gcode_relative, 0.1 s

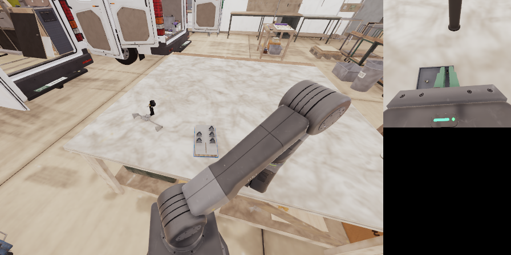R 313 -384 21, 52 -53 -67, -71 -71 1, 9. Base. Camera -88 -13 735, 73 -10 -68, -13 -99 0

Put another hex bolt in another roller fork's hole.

G91 G1 X0.1 Y0.0 Z-0.9 A0.0 B0.0 C0.0 S9.6
